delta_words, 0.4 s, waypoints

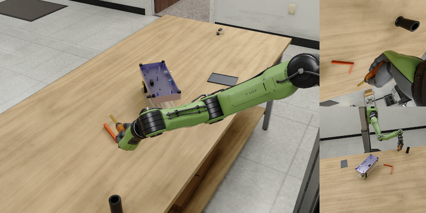R -152 740 898, -44 21 87, -34 86 -37, 20, tips 15 30 124, 24 63 125, 6 67 125, -10 43 56. Base. Camera 937, -2 58 81, 100 4 0

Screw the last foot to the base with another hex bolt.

R right 10 down 70 away 10 cw 1 close 15t501529489i498488496m500482492r500500500 B500500500
